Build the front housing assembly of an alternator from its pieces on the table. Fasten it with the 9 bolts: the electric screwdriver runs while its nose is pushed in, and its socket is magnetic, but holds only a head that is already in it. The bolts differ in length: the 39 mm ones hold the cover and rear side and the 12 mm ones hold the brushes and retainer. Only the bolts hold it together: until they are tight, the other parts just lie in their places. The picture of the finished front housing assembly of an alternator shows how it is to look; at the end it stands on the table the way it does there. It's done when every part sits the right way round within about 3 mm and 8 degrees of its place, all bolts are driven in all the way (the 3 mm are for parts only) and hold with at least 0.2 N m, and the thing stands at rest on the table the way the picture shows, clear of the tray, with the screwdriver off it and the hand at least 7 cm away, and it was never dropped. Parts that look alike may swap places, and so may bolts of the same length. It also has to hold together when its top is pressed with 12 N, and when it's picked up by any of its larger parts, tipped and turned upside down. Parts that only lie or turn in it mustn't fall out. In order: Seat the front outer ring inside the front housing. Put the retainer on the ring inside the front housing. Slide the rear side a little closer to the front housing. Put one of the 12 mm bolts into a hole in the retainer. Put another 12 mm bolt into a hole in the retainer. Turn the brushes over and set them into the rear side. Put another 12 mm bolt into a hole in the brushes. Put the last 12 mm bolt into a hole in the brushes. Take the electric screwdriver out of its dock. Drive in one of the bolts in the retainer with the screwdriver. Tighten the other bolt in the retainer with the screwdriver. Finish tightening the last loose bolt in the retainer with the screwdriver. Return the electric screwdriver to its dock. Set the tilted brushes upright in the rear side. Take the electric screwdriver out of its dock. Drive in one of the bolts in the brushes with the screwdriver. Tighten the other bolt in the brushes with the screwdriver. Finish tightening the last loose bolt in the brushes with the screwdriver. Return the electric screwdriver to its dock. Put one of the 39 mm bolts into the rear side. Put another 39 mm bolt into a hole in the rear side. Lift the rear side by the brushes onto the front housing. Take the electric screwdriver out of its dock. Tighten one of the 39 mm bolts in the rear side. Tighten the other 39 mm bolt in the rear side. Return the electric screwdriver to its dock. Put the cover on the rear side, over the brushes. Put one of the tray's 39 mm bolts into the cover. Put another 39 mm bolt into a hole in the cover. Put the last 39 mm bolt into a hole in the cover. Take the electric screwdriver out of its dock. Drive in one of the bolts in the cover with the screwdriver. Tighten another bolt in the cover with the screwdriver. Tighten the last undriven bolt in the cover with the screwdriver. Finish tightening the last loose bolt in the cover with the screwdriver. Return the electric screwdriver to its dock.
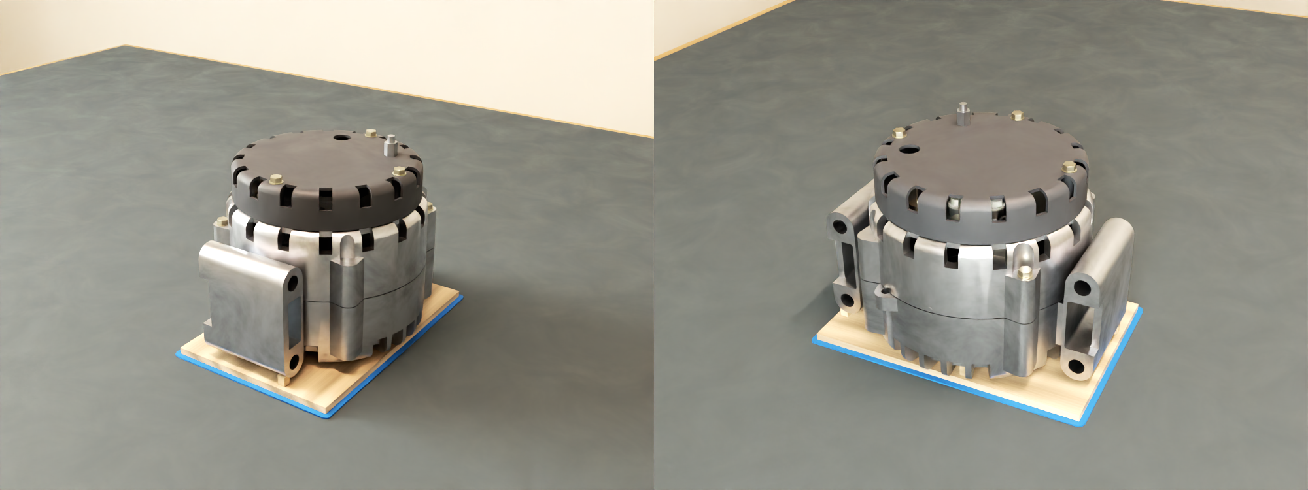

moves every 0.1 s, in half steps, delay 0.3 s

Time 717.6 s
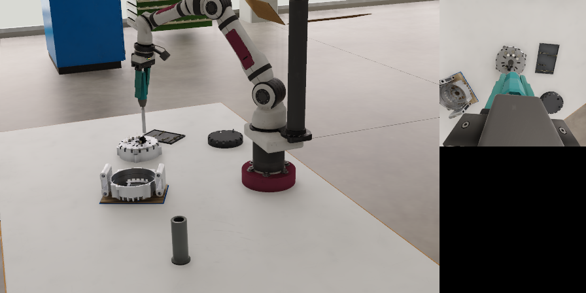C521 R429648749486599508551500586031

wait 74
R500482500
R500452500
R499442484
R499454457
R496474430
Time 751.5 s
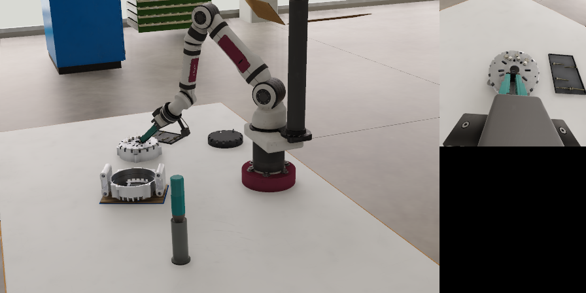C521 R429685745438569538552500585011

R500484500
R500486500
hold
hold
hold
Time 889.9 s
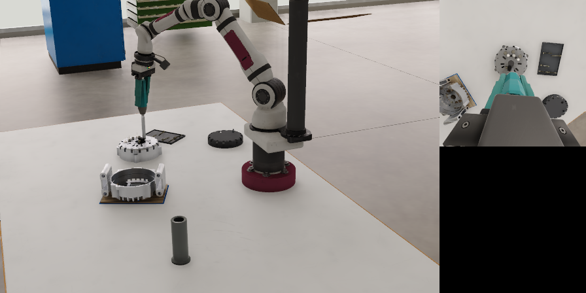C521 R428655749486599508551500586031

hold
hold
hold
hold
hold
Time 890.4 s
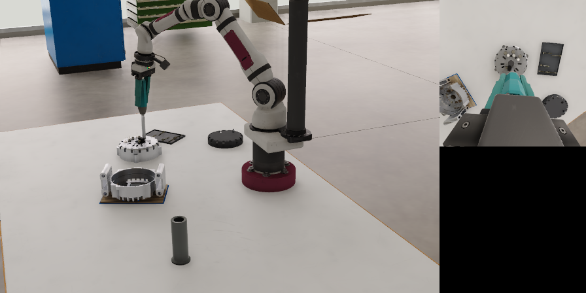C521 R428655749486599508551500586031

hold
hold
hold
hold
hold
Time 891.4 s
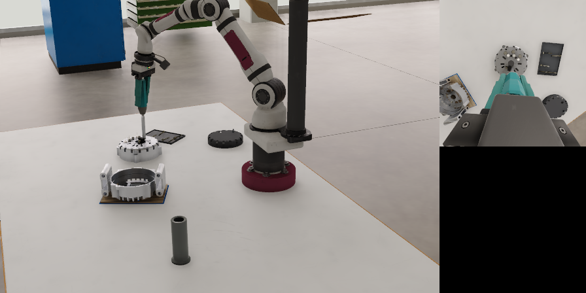C521 R428655749486599508551500586031

hold
hold
hold
hold
hold
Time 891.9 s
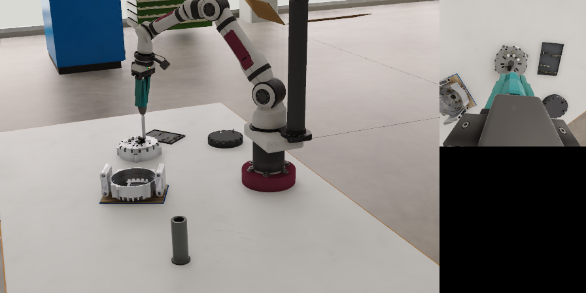C521 R428655749486599508551500586031

hold
hold
hold
hold
hold
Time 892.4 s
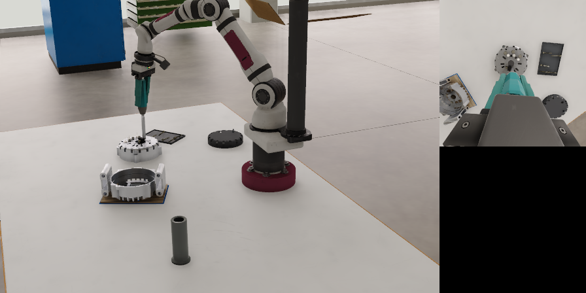C521 R428655749486599508551500586031

hold
hold
hold
hold
hold
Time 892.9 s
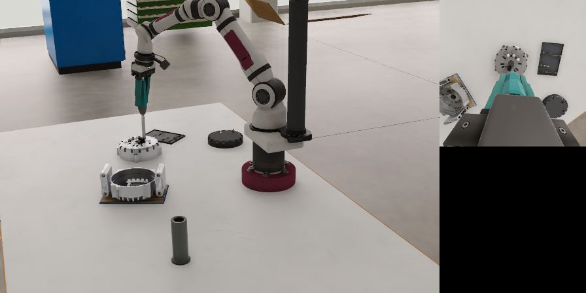C521 R428655749486599508551500586031

hold
hold
hold
hold
hold
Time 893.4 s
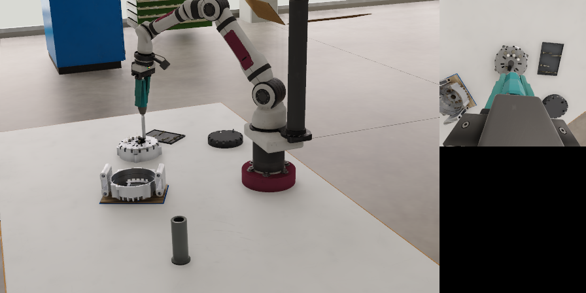C521 R428655749486599508551500586031

hold
hold
hold
hold
hold
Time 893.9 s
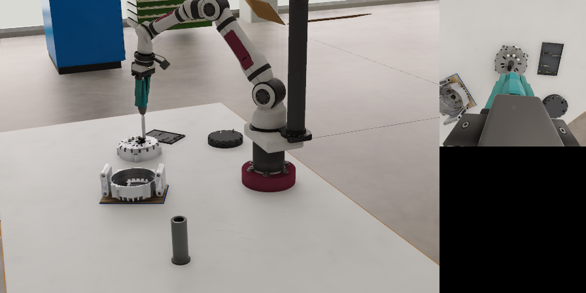C521 R428655749486599508551500586031

hold
hold
hold
hold
hold
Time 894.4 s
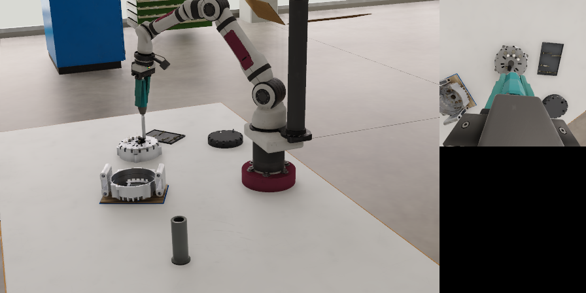C521 R428655749486599508551500586031

hold
hold
hold
hold
hold
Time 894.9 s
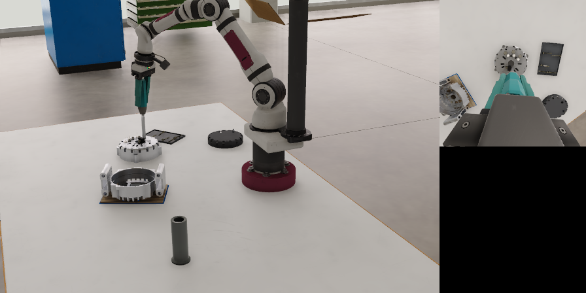C521 R428655749486599508551500586031

hold
hold
hold
hold
hold
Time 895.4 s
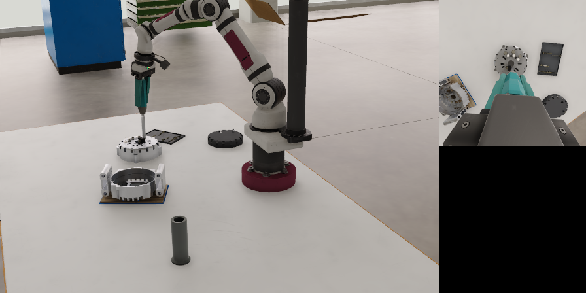C521 R428655749486599508551500586031

hold
hold
hold
hold
hold
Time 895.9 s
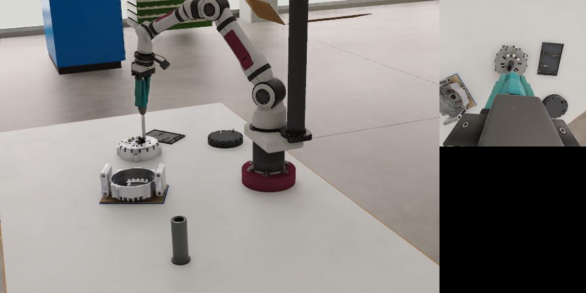C521 R428655749486599508551500586031

hold
hold
hold
hold
hold
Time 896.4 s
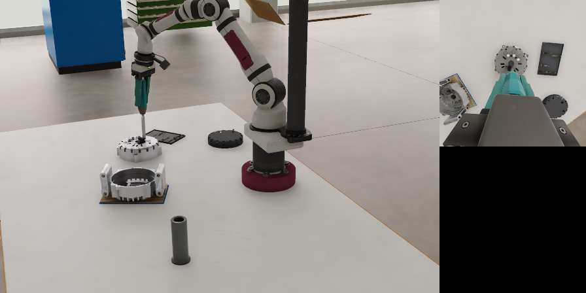C521 R428655749486599508551500586031

hold
hold
hold
hold
hold
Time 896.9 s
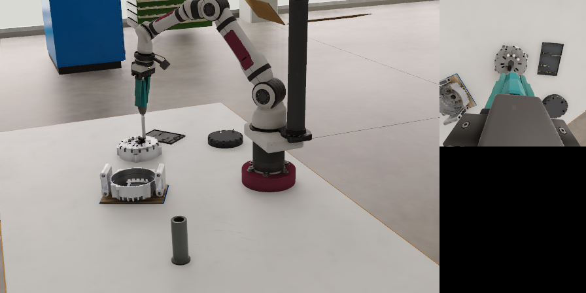C521 R428655749486599508551500586031

hold
hold
hold
hold
hold
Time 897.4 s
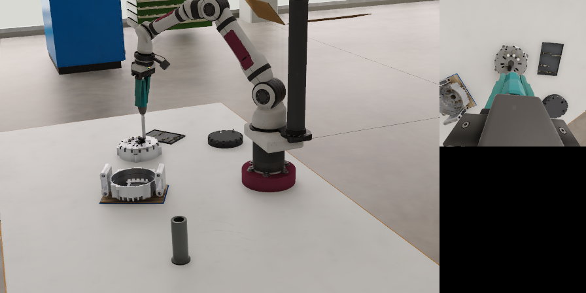C521 R428655749486599508551500586031

hold
hold
hold
hold
hold
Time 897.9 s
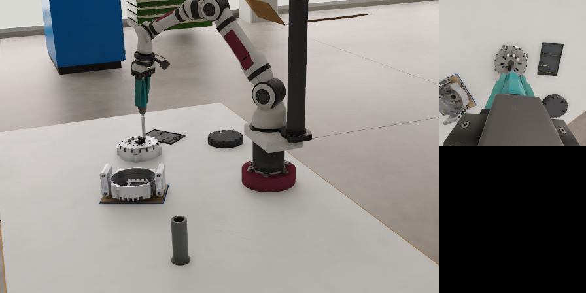C521 R428655749486599508551500586031

hold
hold
hold
hold
hold
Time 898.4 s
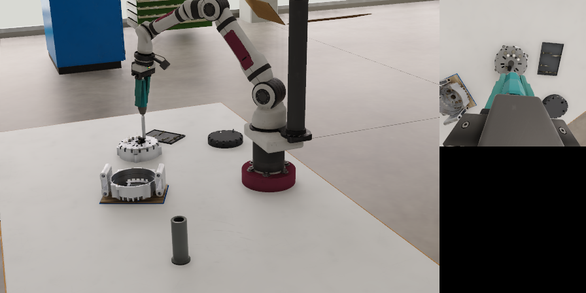C521 R428655749486599508551500586031

hold
hold
hold
hold
hold
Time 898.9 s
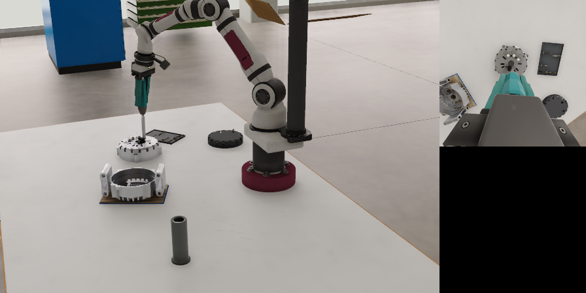C521 R428655749486599508551500586031

hold
hold
hold
hold
hold
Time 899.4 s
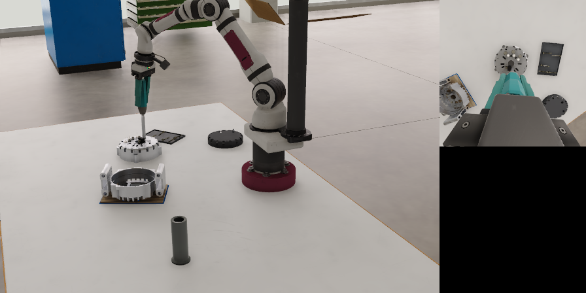C521 R428655749486599508551500586031

hold
hold
hold
hold
hold
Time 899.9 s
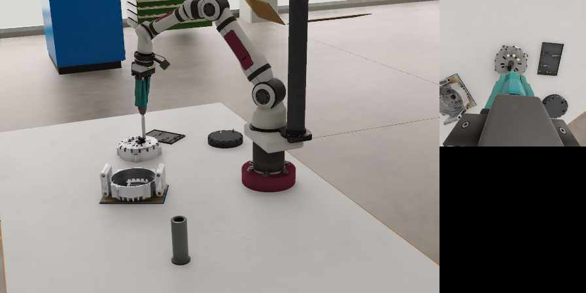C521 R428655749486599508551500586031

hold
hold
hold
hold
hold
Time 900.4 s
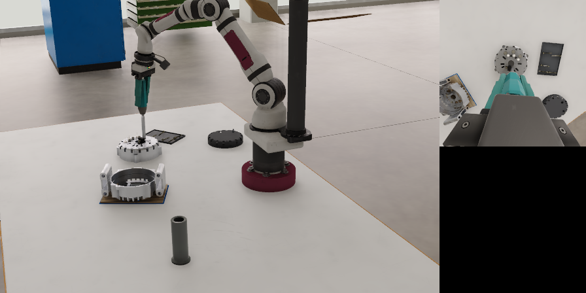C521 R428655749486599508551500586031

hold
hold
hold
hold
hold
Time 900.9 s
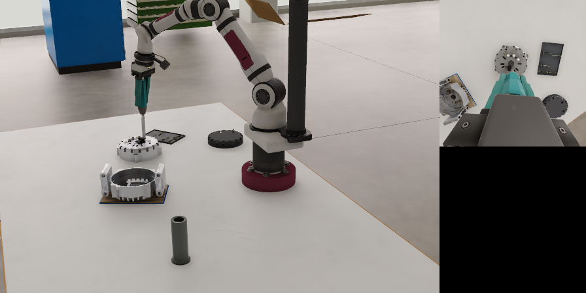C521 R428655749486599508551500586031

hold
hold
hold
hold
hold
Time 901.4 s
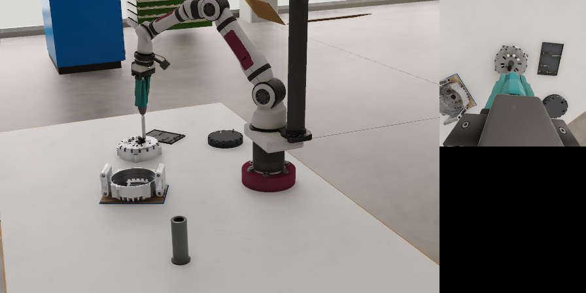C521 R428655749486599508551500586031

hold
hold
hold
hold
hold
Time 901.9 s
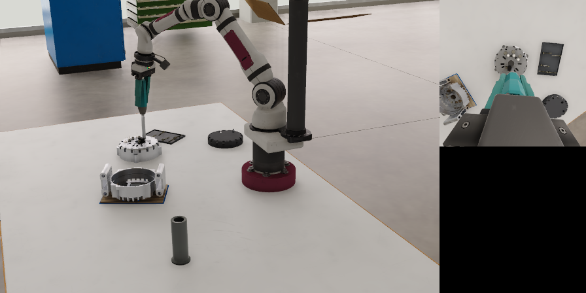C521 R428655749486599508551500586031

hold
hold
hold
R503508497
hold
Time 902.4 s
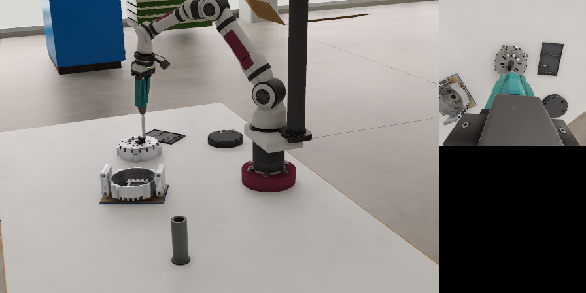C521 R428655749486599508551500586031

R501508499
hold
hold
hold
hold
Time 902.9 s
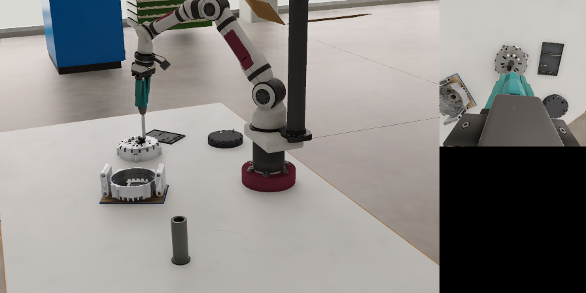C521 R428656749485599508551501586031

hold
hold
hold
hold
hold
